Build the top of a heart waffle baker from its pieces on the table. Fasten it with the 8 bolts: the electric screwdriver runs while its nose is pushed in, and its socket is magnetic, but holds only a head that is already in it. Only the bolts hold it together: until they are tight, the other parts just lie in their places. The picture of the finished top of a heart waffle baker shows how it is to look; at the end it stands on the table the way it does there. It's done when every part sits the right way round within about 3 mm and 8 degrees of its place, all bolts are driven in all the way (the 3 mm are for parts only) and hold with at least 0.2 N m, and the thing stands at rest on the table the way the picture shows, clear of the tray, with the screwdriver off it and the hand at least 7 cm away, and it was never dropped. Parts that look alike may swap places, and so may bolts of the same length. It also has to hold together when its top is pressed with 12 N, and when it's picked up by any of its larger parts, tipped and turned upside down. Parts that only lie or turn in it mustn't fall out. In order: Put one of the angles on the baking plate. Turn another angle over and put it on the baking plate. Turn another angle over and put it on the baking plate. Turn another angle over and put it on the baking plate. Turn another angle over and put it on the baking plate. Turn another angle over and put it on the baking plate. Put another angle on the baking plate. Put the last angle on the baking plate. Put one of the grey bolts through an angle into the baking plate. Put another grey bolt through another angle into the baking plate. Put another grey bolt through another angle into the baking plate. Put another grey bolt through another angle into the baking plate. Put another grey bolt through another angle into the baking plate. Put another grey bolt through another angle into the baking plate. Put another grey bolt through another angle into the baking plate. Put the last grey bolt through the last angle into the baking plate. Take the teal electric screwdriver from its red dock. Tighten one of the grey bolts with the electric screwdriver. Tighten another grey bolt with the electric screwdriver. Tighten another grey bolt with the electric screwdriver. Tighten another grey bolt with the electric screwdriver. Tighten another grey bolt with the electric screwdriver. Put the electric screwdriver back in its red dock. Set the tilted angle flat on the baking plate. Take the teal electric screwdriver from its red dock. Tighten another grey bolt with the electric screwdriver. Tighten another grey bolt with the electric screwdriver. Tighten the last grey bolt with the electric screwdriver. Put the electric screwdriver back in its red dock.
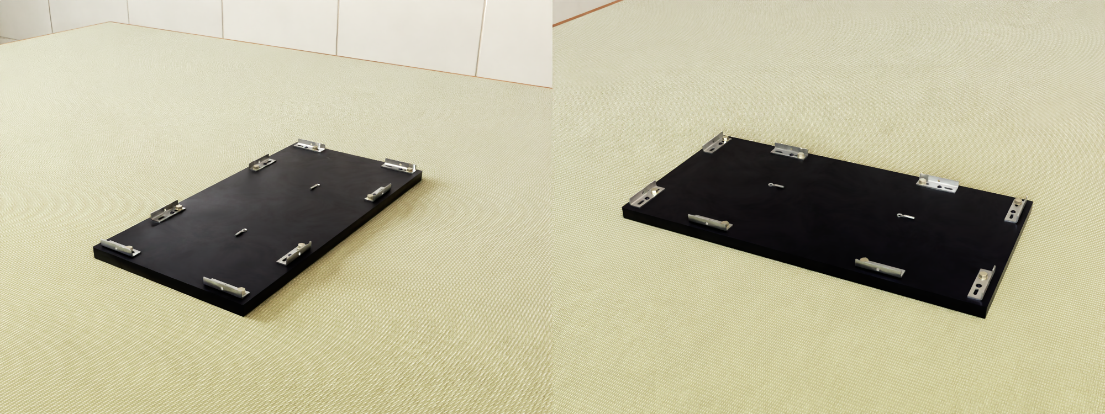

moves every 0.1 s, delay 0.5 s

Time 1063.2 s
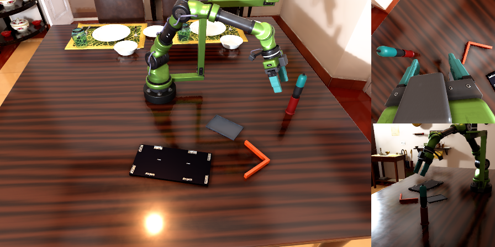C544 R597655469544586474451499413076e497593503

R512500517500495498500
R505500508500497498500
hold
R500499500
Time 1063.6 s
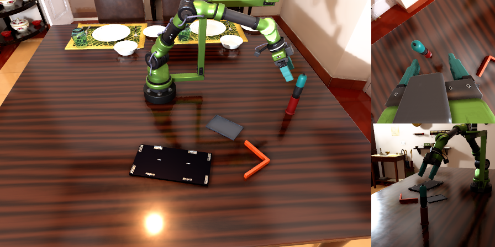C544 R611654488556581482471499404076e502594506

hold
R500500500
hold
hold
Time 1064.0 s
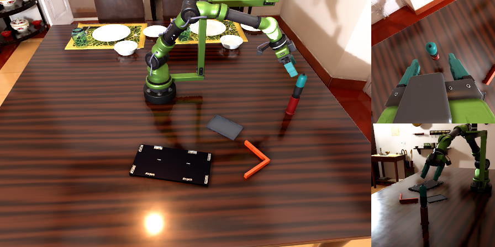C544 R615654494560579486478499402076e504595507

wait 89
R500500500500500500484
R501501500
R503503499
R506508499
R510513499
R513518498
R515521498e516515493
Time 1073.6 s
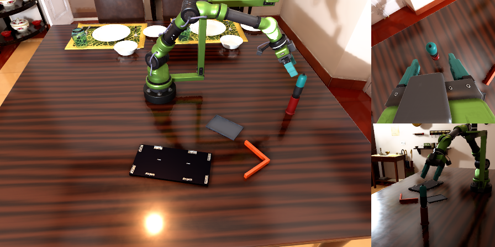C544 R615654494560579486478500402076e504595507

R516522497
R516522497
R516522499
R515520499
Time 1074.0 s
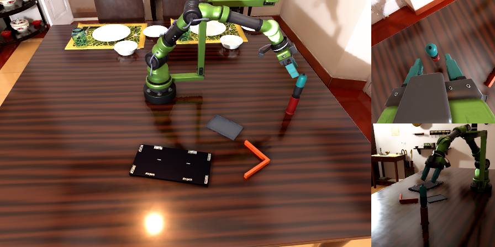C544 R618657494560579486478499402060e507597506

R513518498e513517493
R511515498
R507509498
R503504500
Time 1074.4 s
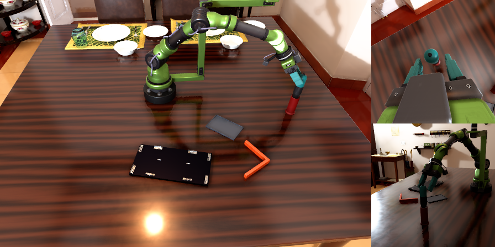C544 R625667493560579486478500402060e514604504

R501501500
R500501500
hold
hold
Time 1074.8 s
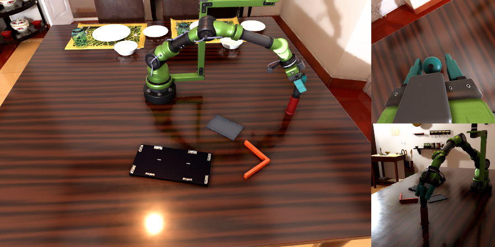C544 R631674492560579486478500402060e521612501

hold
R500500500500500500460
hold
hold
